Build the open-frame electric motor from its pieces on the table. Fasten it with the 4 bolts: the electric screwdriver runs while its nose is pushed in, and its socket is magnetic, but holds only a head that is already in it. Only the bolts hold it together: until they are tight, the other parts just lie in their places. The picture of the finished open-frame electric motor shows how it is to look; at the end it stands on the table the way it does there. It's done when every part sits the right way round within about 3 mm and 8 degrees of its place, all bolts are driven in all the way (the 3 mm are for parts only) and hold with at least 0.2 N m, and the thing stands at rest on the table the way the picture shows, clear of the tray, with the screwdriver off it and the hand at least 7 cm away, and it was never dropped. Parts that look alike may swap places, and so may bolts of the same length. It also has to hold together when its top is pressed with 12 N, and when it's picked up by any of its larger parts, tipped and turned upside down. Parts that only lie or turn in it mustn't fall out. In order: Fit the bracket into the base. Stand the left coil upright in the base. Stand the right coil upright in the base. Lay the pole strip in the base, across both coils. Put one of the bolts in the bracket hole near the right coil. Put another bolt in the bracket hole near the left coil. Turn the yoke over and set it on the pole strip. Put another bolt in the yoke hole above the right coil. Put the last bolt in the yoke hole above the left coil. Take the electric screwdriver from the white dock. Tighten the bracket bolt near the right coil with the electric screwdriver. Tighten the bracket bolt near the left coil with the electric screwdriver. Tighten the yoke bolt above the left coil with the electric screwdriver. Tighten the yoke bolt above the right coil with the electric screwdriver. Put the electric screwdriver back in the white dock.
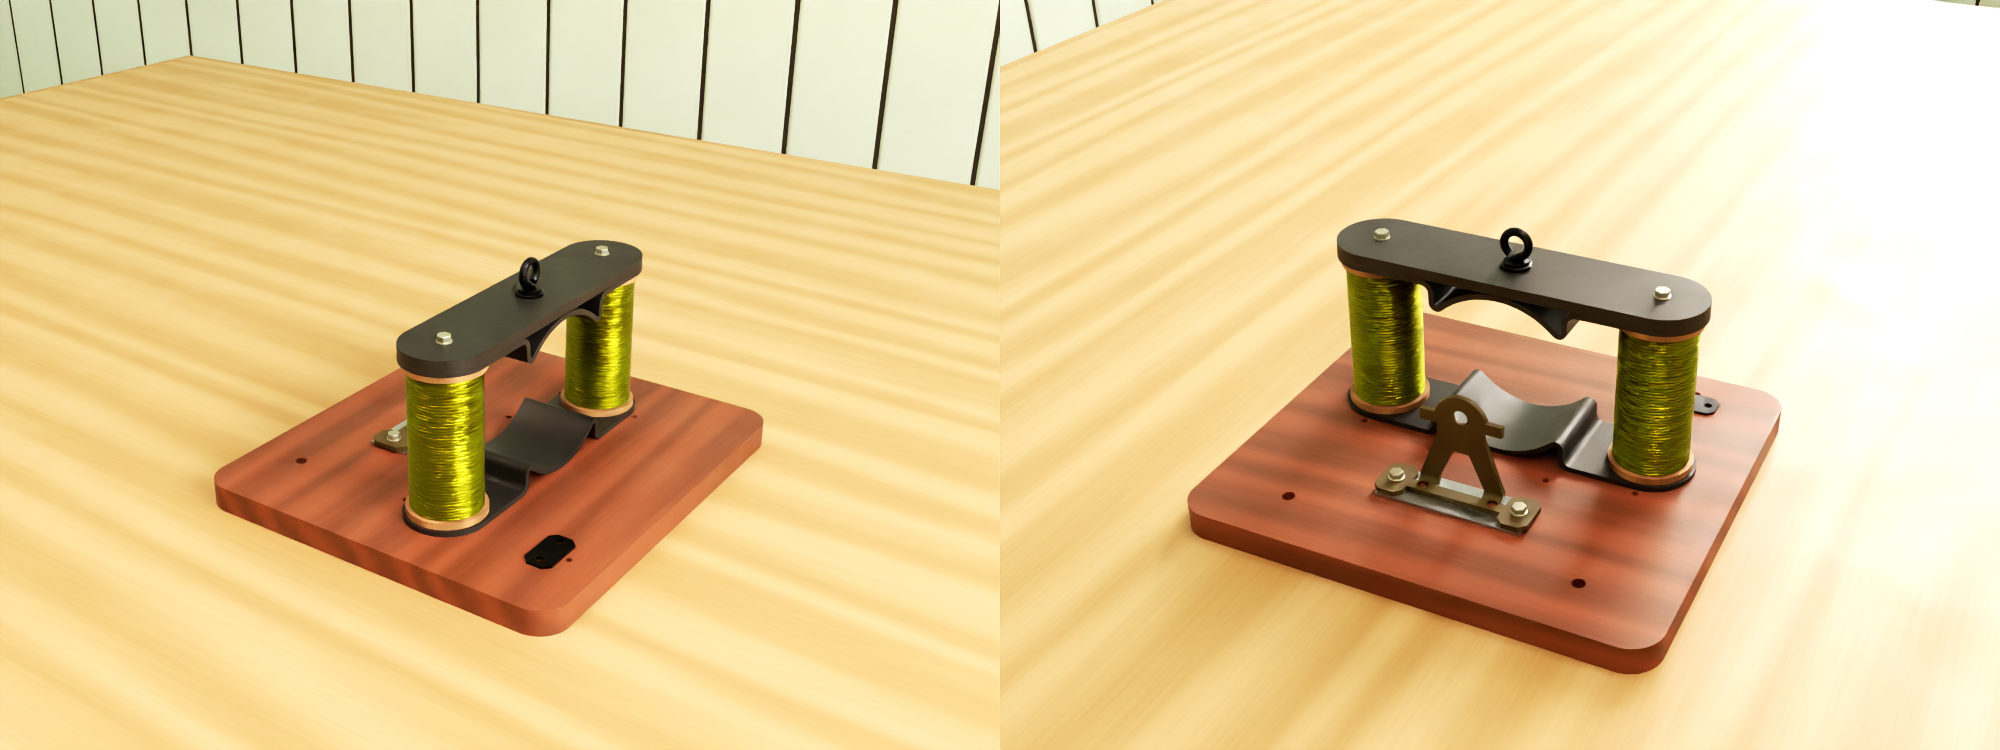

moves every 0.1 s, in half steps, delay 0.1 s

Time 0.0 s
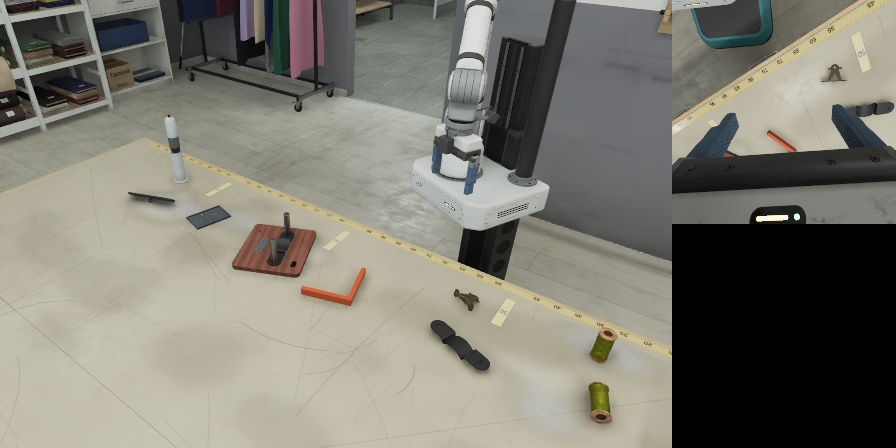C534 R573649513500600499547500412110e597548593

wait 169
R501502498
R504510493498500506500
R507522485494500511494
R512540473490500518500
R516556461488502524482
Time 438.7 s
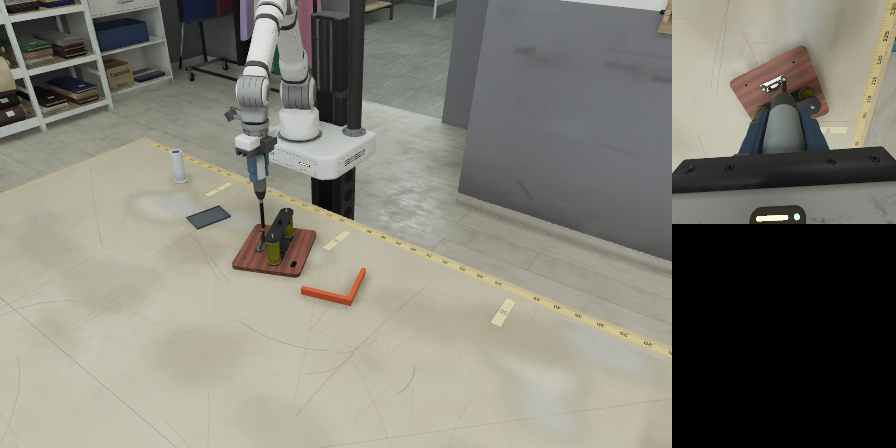C534 R453662539499600500553501585034e463562622

R502532501
R502518501
R502508501
R499506502
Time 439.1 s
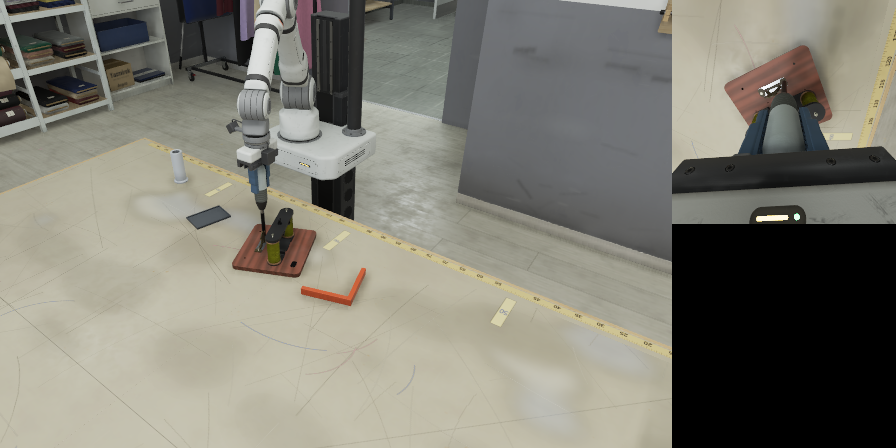C534 R453670539499600500553500585034e463564619

hold
R499504502
R500504500
R500504500
hold
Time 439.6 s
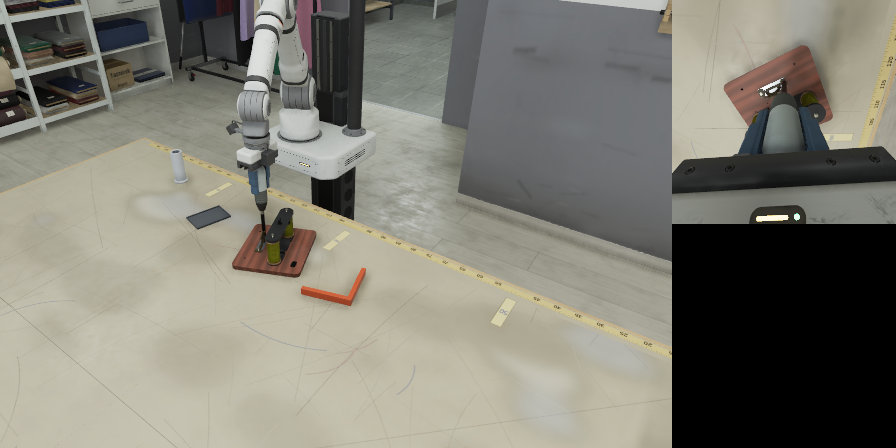C534 R453670539499600500553501585034e463564619

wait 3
R500504500
R500506500
R500508500
hold
R497508500
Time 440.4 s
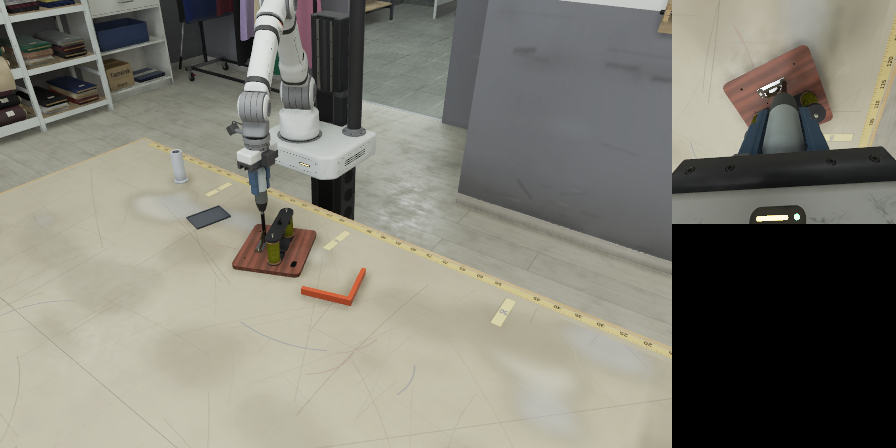C534 R453671540499600500553500585034e463564618

hold
hold
R499506502
R499508502
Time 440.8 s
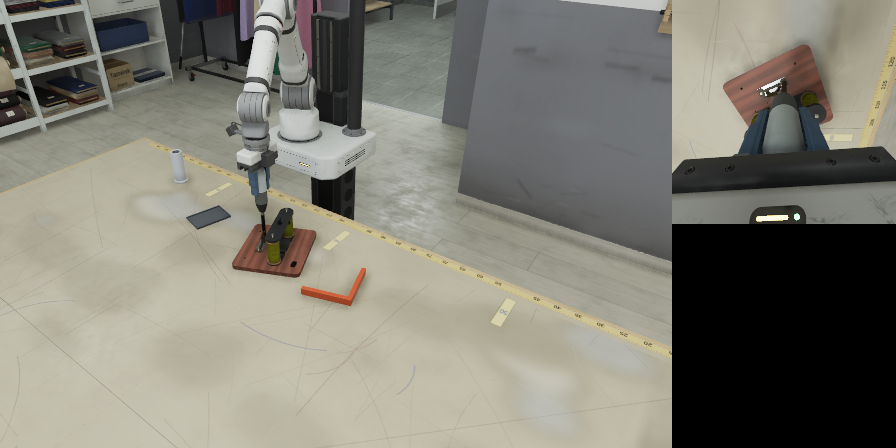C534 R453671539499600500552501585034e463564619

hold
R499508502
hold
R499508502
R499508502
R499510502
hold
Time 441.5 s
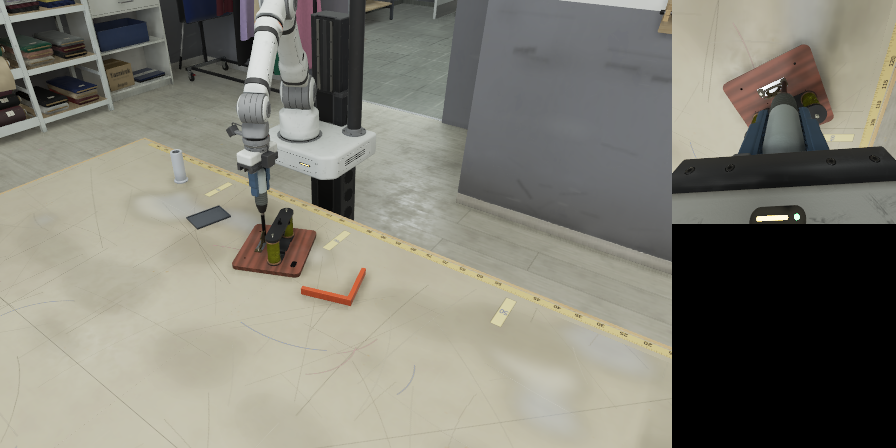C534 R453672539499600500553501585034e463564618

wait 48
R499506502
R499500502
R499488502
R499476502
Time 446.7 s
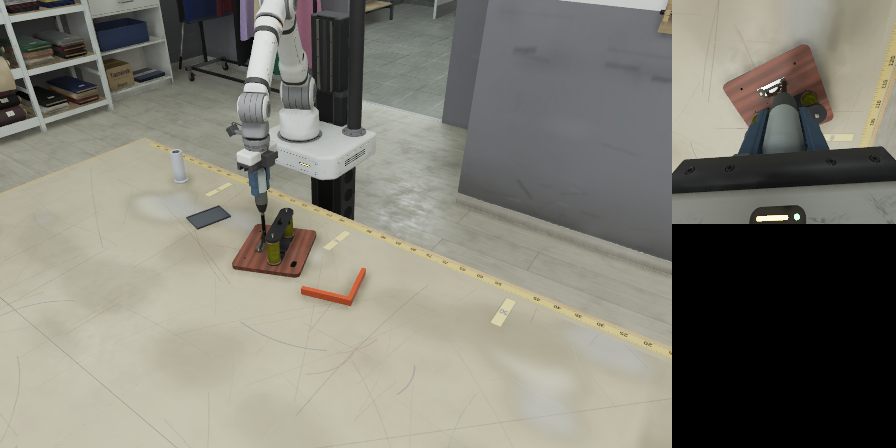C534 R453671539499600500553501585034e463564618

R499456502
R500434497
R497428482
R494434464
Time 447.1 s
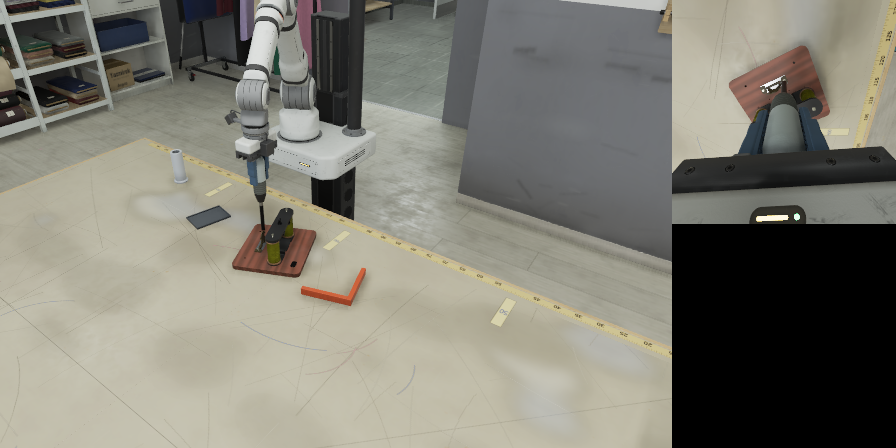C534 R453663539499600500553501585034e463562621

R486464447
R484496440
R488518454
R496520473
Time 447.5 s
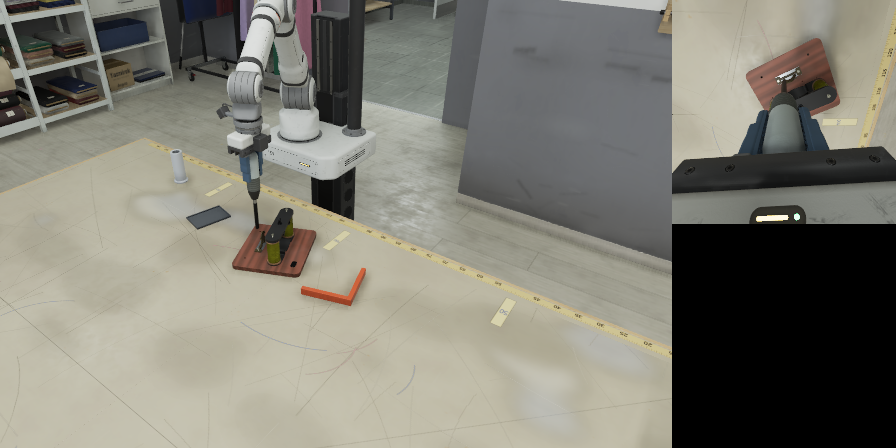C534 R450656528499600501553500585034e462566616

R499512492497500500500
hold
R500498500
hold
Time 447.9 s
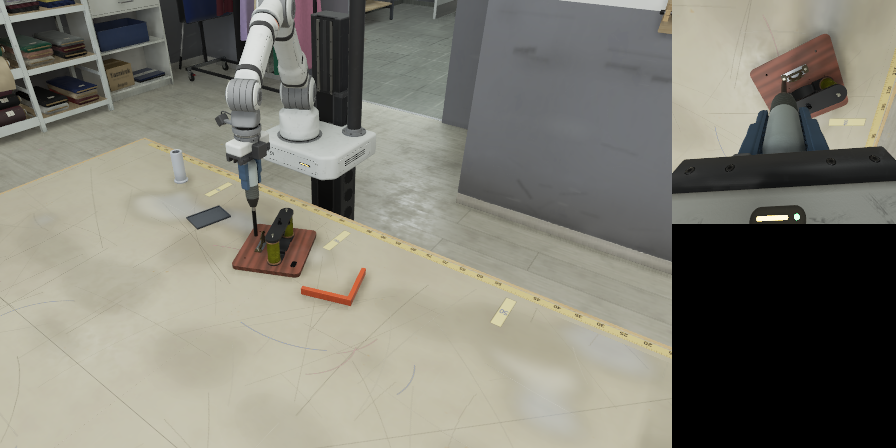C534 R450659526499600500553501585034e462568613

hold
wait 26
R502504501
R502520501
R502536501
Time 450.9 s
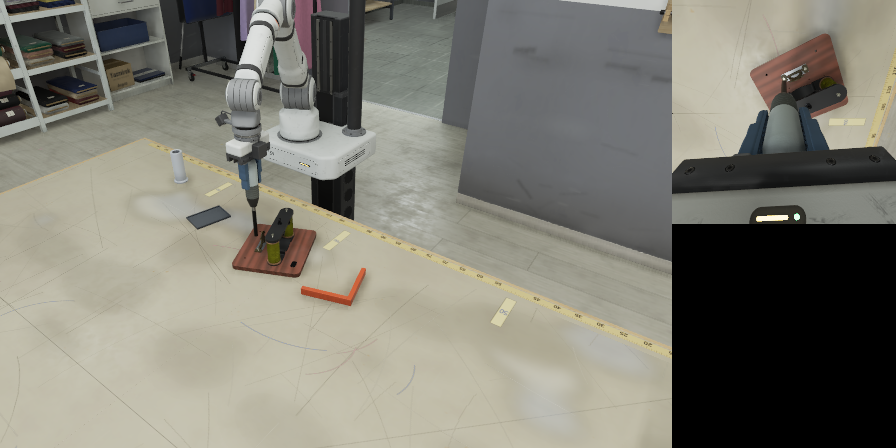C534 R450659526499600500553501585034e462568613

R500542500
R500536500
R500522500
R500510500
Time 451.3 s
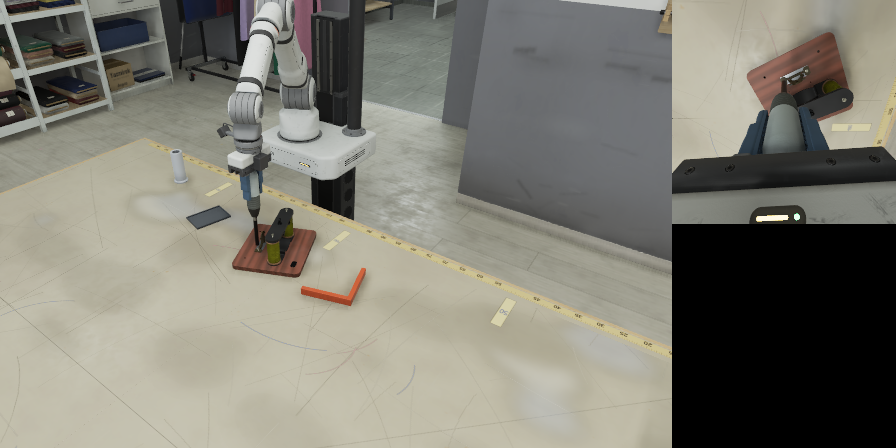C534 R450667526499600500553501585034e461570610

R500504500
R500502500
R499502502
R499504502
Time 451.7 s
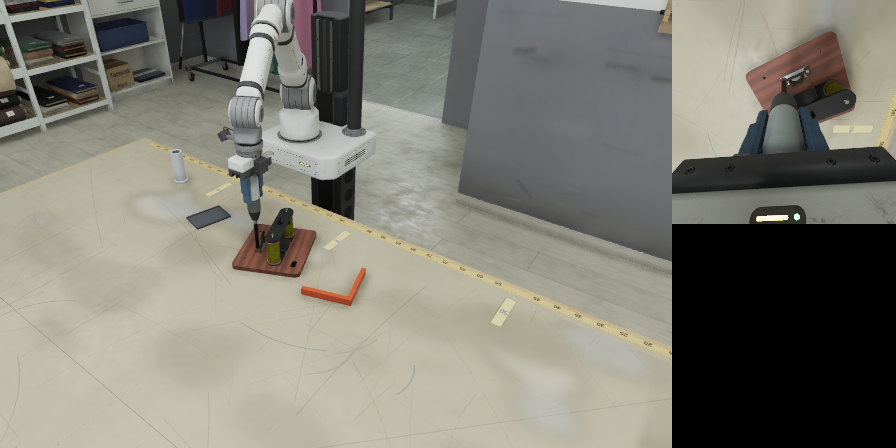C534 R450669526499600500553501585034e461571610

hold
hold
hold
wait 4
R500504500
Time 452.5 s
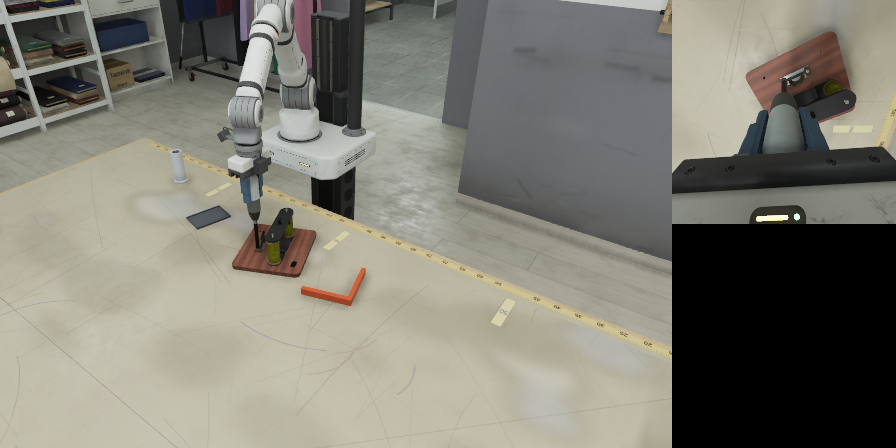C534 R450669526499600499553501585034e461571610

R500508500
hold
R500508500
R500508500500500500500
